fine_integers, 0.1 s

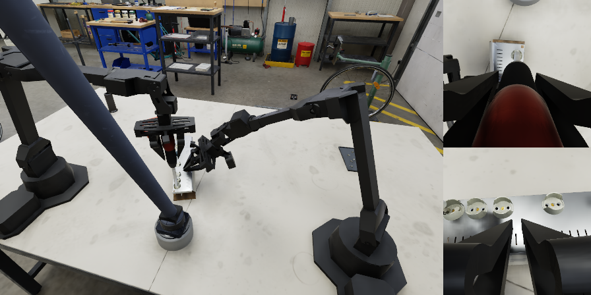R 208 44 52, -27 66 -70, 93 38 0, 8. L 127 48 174, 0 -2 -100, -39 92 -2, 34. Camera -310 -211 571, 77 20 -60, 26 -97 1
20796,4424,5207,-13529,-20153,-5641,814,12656,4839,17448,6209,-30759,264,3449

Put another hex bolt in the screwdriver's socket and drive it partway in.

20797,4424,5208,-13521,-20161,-5628,800,12656,4839,17266,6213,-30756,269,2354
